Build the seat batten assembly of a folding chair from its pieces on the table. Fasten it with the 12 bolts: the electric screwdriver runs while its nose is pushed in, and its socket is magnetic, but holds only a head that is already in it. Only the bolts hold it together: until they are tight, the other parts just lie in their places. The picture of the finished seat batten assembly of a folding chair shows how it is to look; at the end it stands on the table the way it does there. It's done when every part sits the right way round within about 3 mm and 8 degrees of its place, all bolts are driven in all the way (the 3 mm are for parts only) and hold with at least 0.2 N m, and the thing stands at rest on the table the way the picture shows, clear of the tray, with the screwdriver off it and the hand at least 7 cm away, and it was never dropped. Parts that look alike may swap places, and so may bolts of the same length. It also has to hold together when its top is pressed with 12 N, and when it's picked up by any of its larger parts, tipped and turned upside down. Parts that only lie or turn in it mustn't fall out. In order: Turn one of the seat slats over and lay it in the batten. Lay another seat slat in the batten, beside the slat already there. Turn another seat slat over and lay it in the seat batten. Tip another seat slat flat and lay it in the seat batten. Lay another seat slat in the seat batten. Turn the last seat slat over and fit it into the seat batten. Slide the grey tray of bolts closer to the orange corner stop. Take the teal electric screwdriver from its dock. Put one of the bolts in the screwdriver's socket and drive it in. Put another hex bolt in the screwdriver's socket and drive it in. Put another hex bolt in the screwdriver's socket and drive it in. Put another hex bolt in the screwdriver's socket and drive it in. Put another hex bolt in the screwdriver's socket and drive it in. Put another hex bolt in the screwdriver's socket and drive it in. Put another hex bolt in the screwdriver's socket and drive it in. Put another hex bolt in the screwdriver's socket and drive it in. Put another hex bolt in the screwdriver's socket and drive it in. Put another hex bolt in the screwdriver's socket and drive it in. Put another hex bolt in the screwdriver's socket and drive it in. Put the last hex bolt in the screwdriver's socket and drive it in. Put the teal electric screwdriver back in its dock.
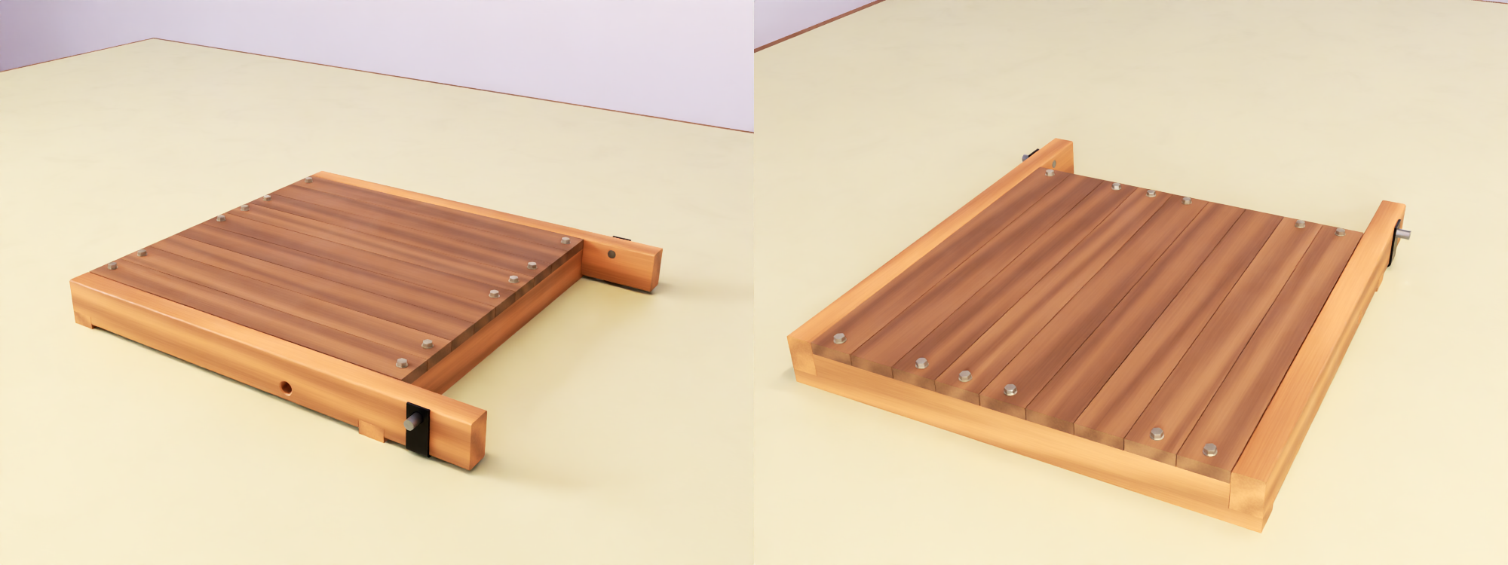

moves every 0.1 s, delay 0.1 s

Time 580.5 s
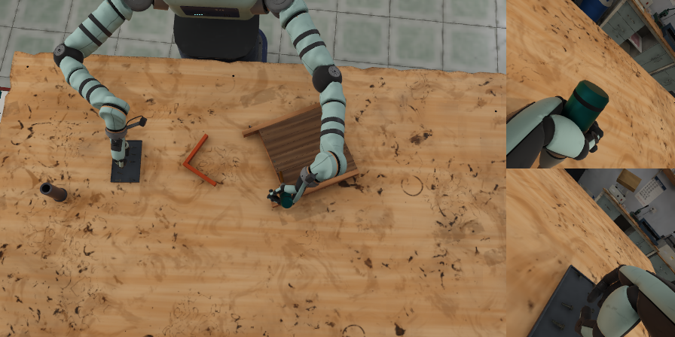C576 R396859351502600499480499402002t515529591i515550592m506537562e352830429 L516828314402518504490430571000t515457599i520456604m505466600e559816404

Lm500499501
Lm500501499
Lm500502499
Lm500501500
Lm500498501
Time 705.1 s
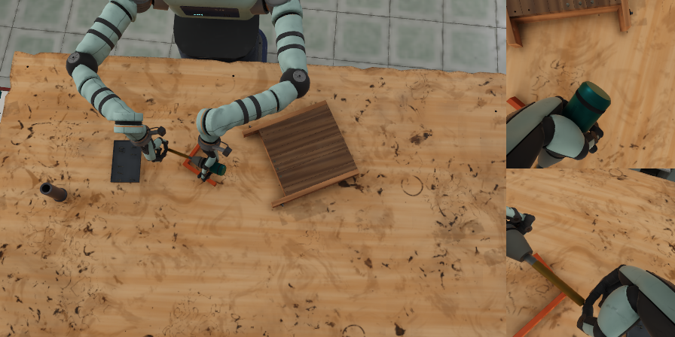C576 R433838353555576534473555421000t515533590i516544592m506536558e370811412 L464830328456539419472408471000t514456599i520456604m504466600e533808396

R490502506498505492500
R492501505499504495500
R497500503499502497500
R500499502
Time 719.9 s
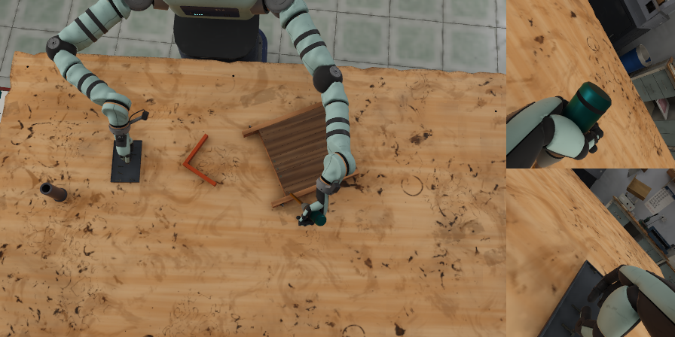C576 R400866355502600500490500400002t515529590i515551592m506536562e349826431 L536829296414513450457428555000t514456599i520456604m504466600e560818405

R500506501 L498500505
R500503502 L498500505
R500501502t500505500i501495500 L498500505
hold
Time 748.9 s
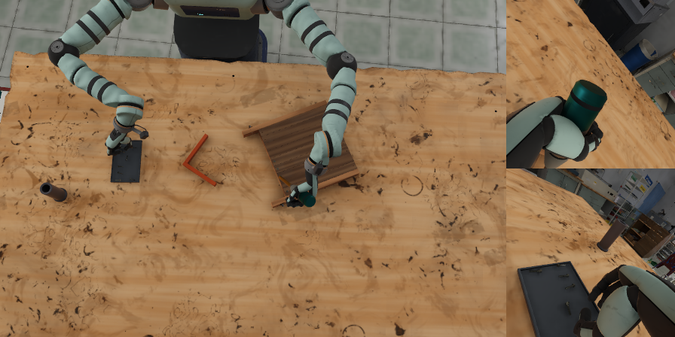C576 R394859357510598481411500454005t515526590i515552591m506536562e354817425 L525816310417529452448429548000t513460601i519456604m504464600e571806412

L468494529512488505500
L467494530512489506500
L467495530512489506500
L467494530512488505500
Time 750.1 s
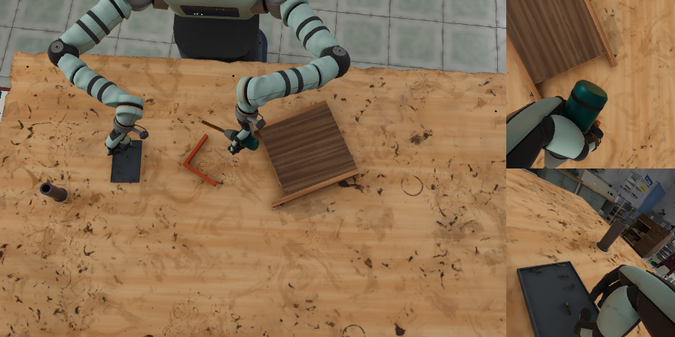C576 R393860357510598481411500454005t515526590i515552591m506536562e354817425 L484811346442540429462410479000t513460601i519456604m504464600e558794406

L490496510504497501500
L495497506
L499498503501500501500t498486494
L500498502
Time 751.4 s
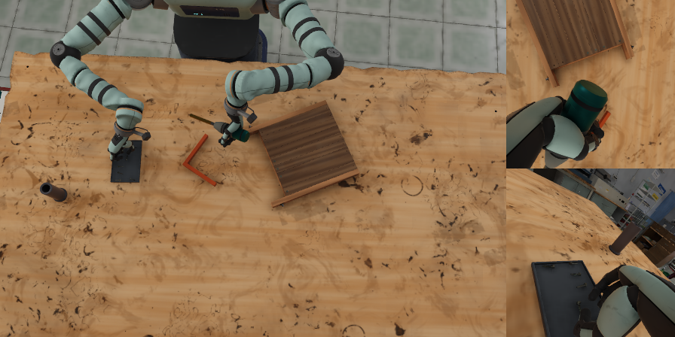C576 R395866353513598482419500441006t515526590i515553591m506536562e353822425 L480811349444543429465410473000t513460601i521457604m504464600e556794405

R501507500
R501504501 Li496515492
R501501501 Li497518491
hold
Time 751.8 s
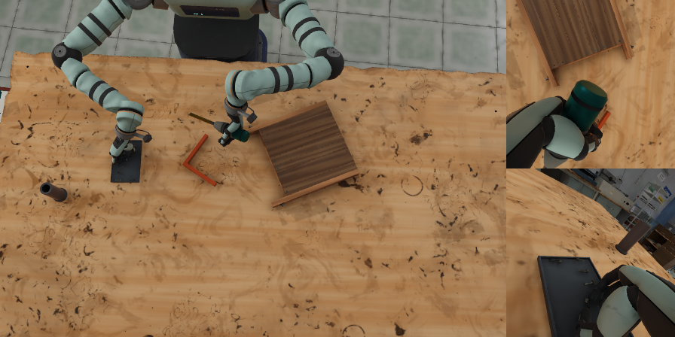C576 R395868353513598482420500441006t515526590i515553591m506536562e354824425 L480810349444543429465410473000t513460601i520457603m504465600e556794405

Li496514493
Rt500503501i500497501 Li496511495
Rt500504501i500496501 Lm500505497
Ri500495500
Rt500503500i501495500 Lm500505496
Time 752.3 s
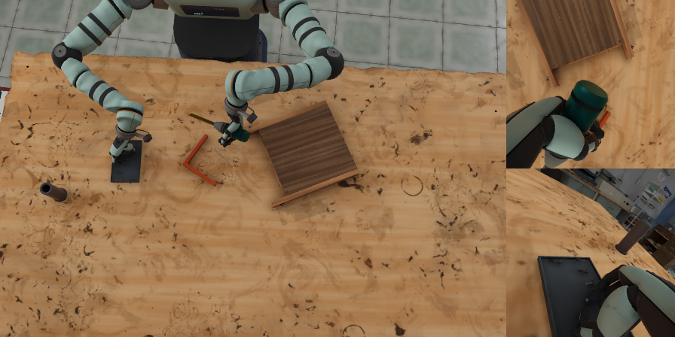C576 R395868353513598482420500441002t515529590i515550592m506536562e354824425 L480810349444543429465410473000t513460601i521458603m504465600e556794405

Ri501495500 Li495511495
Rt500502500i501495500 Lt497487494
R500499501t500503500i500496500
Lt497488495i496514493
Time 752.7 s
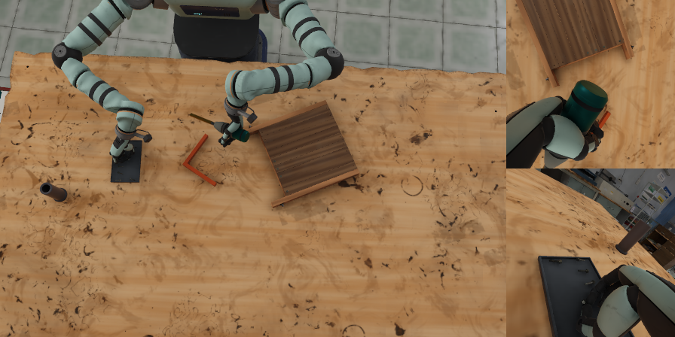C576 R395868353513598482420500441000t515531590i516544591m506536562e354824425 L480810349444543429465410473000t513460601i519456604m504465599e556794405

R500498501t500499500i499500500 Li497516492
Rt500500499i500499499m500500499 Li496513493m500505496
Rt500501499i500498499m500500498 Li496512494
R500496502 Lm500506496
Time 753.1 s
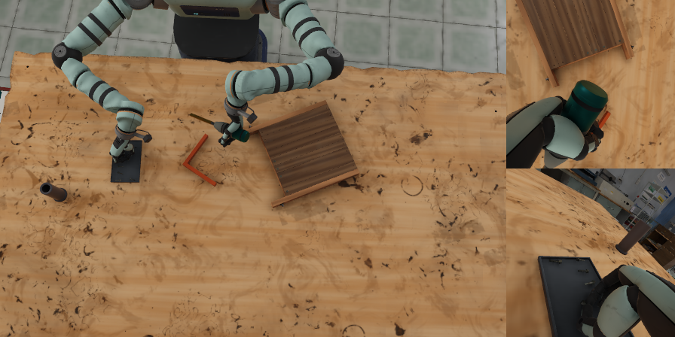C576 R395868353513598482420500441000t515531590i516543591m506536561e354824425 L480811349444543429465410473000t513460601i520458603m504465599e556794405

R500495502m500500498 Li496514493
R501494501 Li498518491
R501494501m500500498
Li496516492
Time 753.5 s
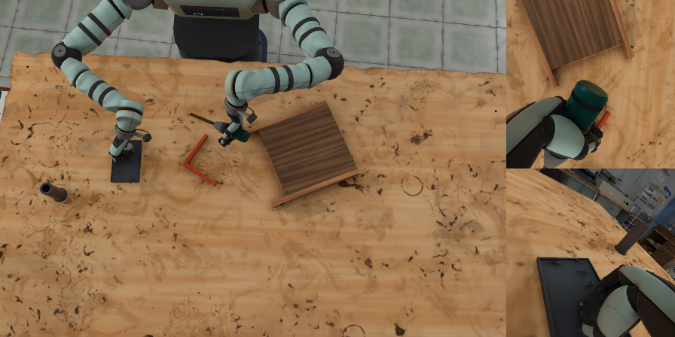C576 R395867353513597482419500441000t515532590i516543591m506536559e354823425 L480810349444543429465410473000t513460601i519457604m504465599e556794405

Li497514493m500506495
Li497513494
Li496512494
Lt498488495i497514493
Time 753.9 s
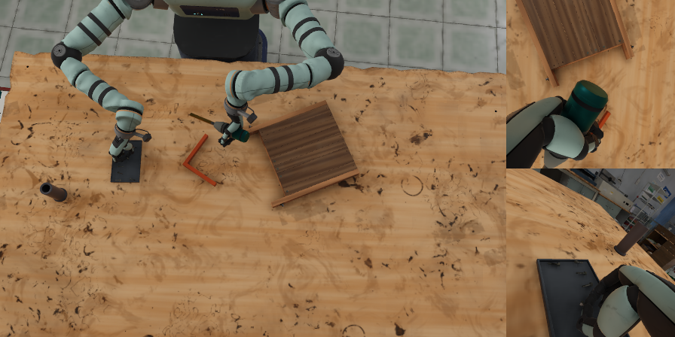C576 R395867353513598482419500441000t515532590i516543591m506536558e354823425 L480810349444543429465410473000t513460601i519457604m504465599e556794405

Li496513494
Li495509496
Li496511495
hold
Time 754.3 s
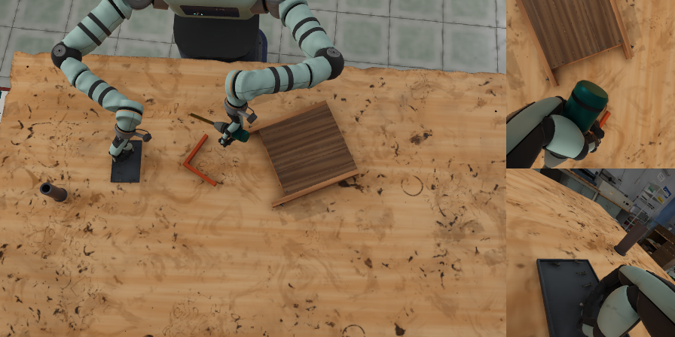C576 R395867353513598482419500441000t515532590i516543591m506536558e354823425 L480810349444543429465410473000t513460601i519457604m504466599e556794405

Li497517491m499506495
hold
Li496516492
hold
Li496514493m499506495
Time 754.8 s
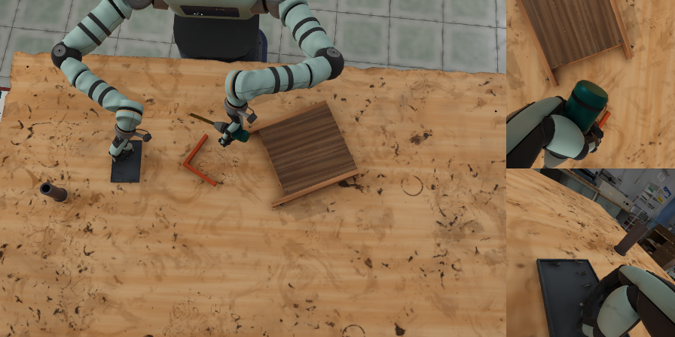C576 R395867353513598482419500441000t515532590i516543591m506536558e354823425 L480810349444543429465410473000t513460601i521458603m504466598e556794405

Li496511495
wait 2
Li496512494
R500497501 L499500499m499506495
R500495501 L496503496i496513494
R500491501 L492509490i496515493
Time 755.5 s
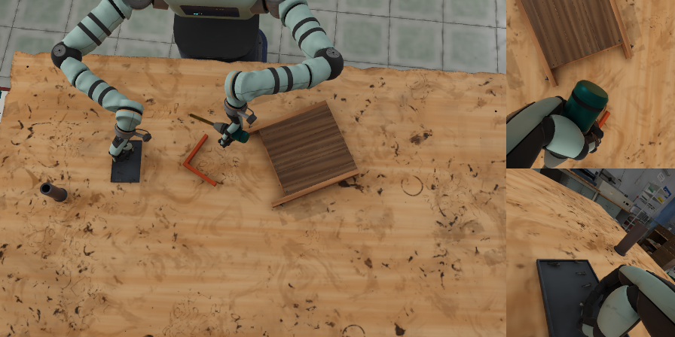C576 R395866353513598482419500441000t515532590i516543591m506536558e353823425 L479812348444543429465410473000t513460601i520457604m504466598e555794404

R500486501 L486515482
R501481501499498499500 L481521476i496513494
R504477501498497497500 L478526471t499488495
R507477503497495495500 L478526472
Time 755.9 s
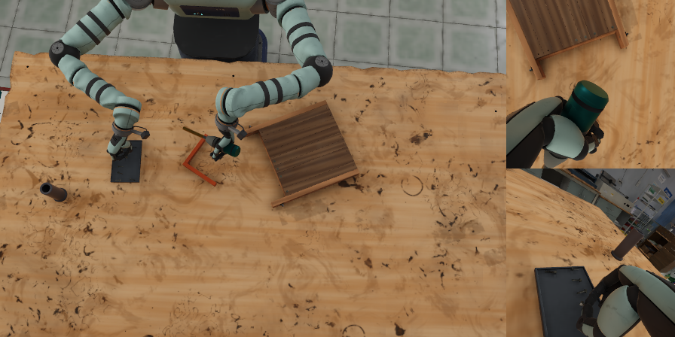C576 R396859353516597481421501439000t515532590i516543591m506536558e353819426 L471821337444544430465410472000t512460601i521458604m504467597e545799400

R512480504497492492500 L481522476i496511495
R515483504496490490500 L486515483
R517486505494489488500 L491508490i495510495
R519487505494488487500 L495503496i495509496
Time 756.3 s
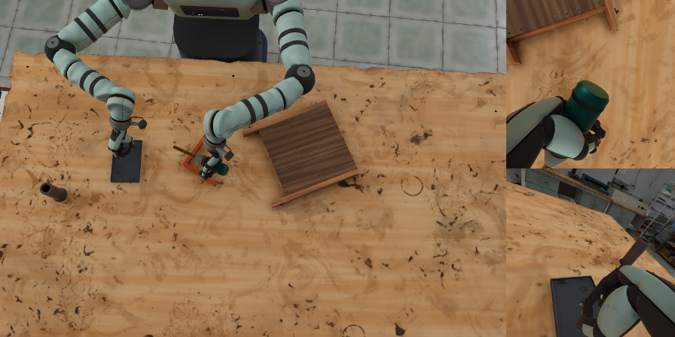C576 R402852354532592478431507428000t515532590i516543591m506536558e349819430 L464830328444543430465410472000t513460601i521458603m504467597e535804397

R519488505494488487500 Li495511495
R519489505494488487500 Li496515492
R518489504494488487500 Li495511495
R517489504494489488500 Lt500488495
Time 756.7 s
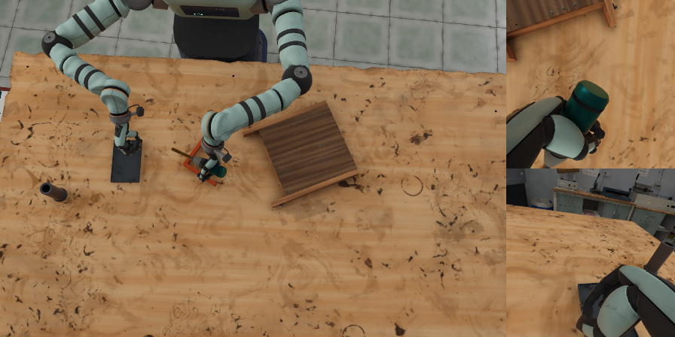C576 R411847355553582478447512416000t515532590i516543591m506536558e346821434 L463830328444543429465410473000t512459601i520458603m504467597e534804397

R515491504495491490500 Li496513493
R511493503496493492500 Lt500489495i496516492
R507495502497495495500 Li496515492
R504496502499497497500 Li496512494
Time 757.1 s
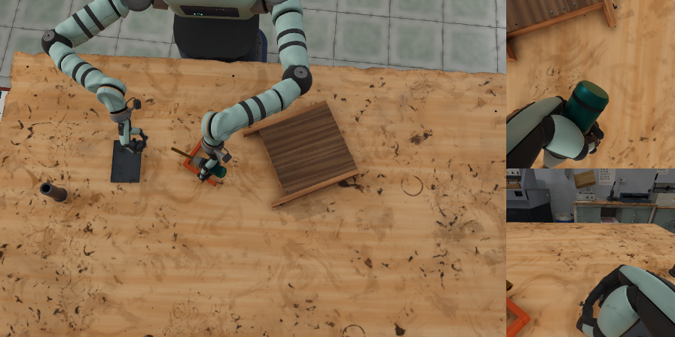C576 R416845356565573480458512410000t515532590i516542591m506536558e345823437 L463830328444543429465410473000t512460601i520459603m504468597e534804397

hold
Rt500501500
Li496510495
hold
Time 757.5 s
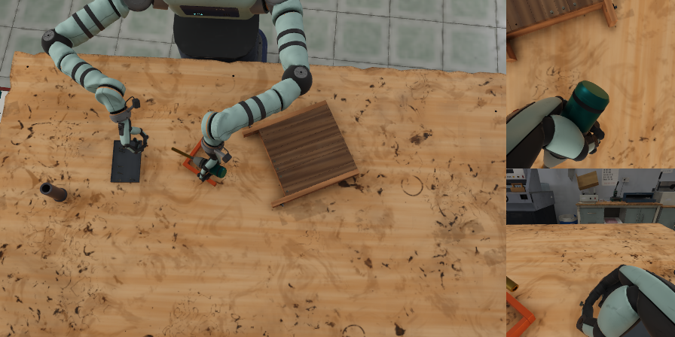C576 R416844356566573480460512409000t515532590i516542591m506536558e345823437 L463830328444543429465410473000t512460601i520459603m504468597e534804397

Li496512494
Li496514493
Lt501489495i496514492
hold
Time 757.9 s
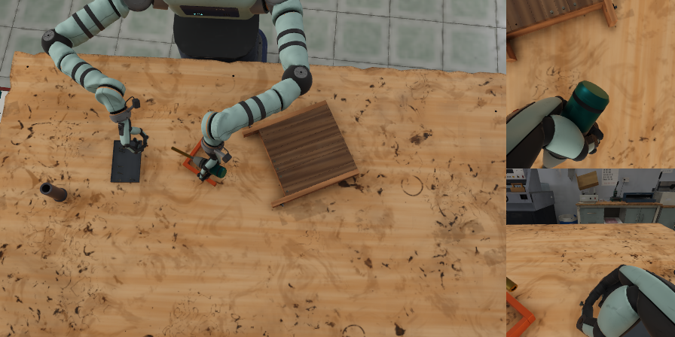C576 R416844356566573480460512409000t515532590i516543591m506536558e345823437 L463830328444543429465410473000t512460601i520459603m504468597e534804397

Li496513493
Li496510495m500505496
hold
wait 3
Li496509496
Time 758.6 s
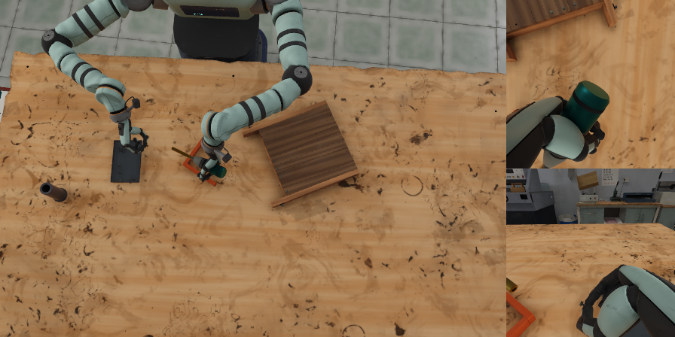C576 R416844356566573480460512409000t515532590i516543591m506536558e345823437 L463830328444543429465410473000t512460600i521460602m504468597e534804397

hold
Lt501489496i496512494
Lt502489496i497516491
hold
hold
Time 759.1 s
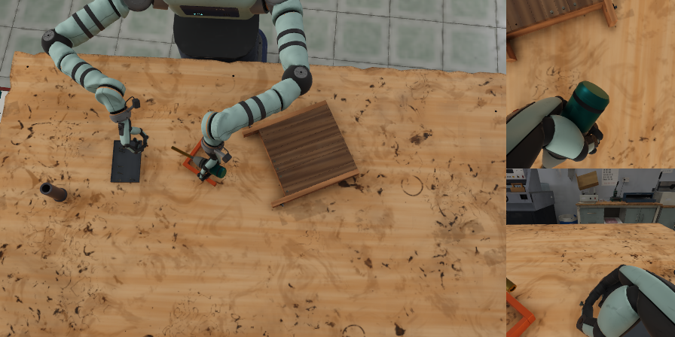C576 R416844356566573480460512409000t515532590i516543591m506536558e345823437 L463830328444543429465410473000t512460601i519460602m504468596e534804397

Lt502488495i497513493
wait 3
Rt500502500
hold
Ri500498499
hold
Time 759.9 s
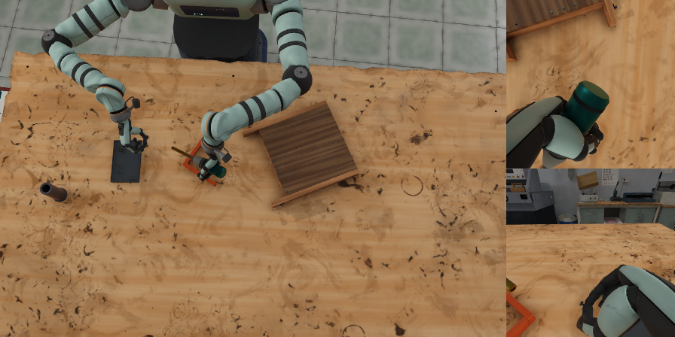C576 R416844356566573480460512409000t515532590i516543592m506536558e345823437 L463830328444543429465410473000t512460601i519460602m504468596e534804397

hold
hold
hold
hold
hold
Lt503488496
hold
Lt503488495i497512494
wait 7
R502498501
R507497501501501500500
R513496500502502499500
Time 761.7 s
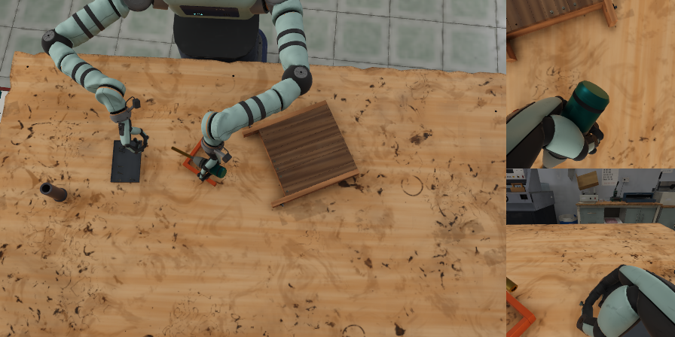C576 R418844356566573480459513410000t515532590i516543592m506536558e345823436 L463830328444543429465410473000t512459601i519459603m504468596e534804397

R519494500503503497500
R524493501504503496500
R527493501505503497500
R526494500505504497500t500502499
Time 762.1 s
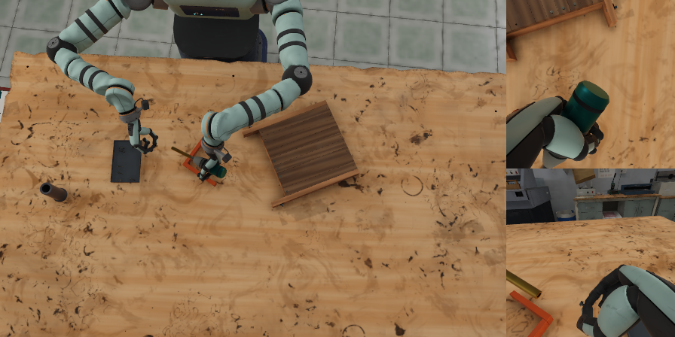C576 R427842356569571482456521413000t515532590i516543591m506536558e351824428 L463830328444543429465410473000t512459601i519459603m504468596e534804397

R520495500503503497500
R513496501502501498500
R506497502 L501498502
hold
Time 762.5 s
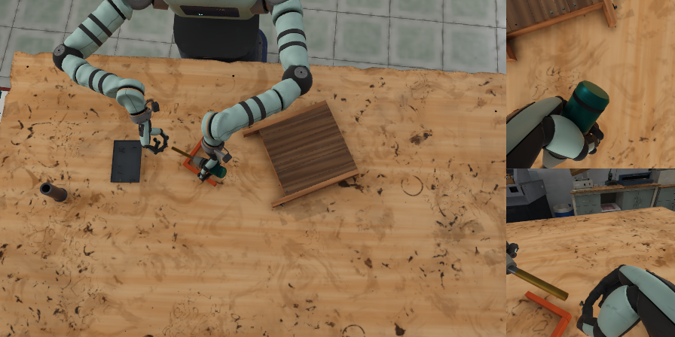C576 R434841356570569483454525415000t515532590i516543592m506536558e355824424 L464830328444543429465410473000t512459601i519459603m504468596e535804397

Lm499505496
hold
hold
R500498501500501500500 Lt503488495
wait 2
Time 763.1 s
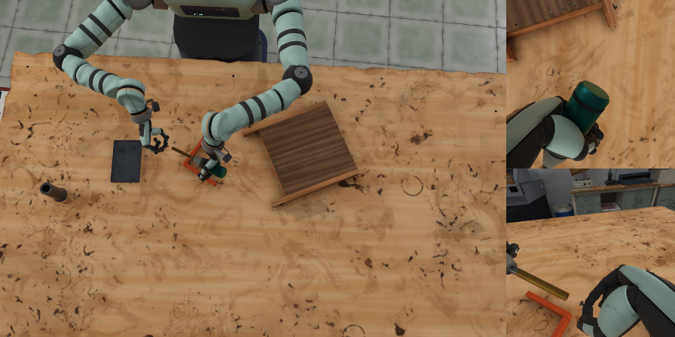C576 R433841356570569482454525415000t515532590i516543592m506536558e355824424 L464830328444543429465410473000t512460601i519459603m504468596e535804397

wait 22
Lt504488495
hold
hold
hold
hold
hold
R504496500i500499500
R507494499
R508494498499500499500
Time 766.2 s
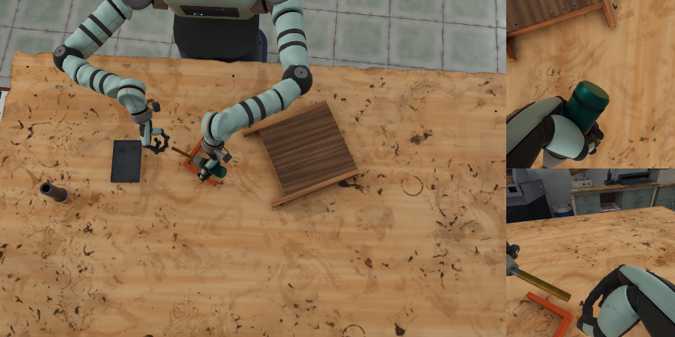C576 R435840355570569482454525415000t515532590i516543592m506536558e356823423 L464830328444543429465410473000t512460601i519459603m504468596e535804397

R507495498i500498499
R505495498
R503496499
hold
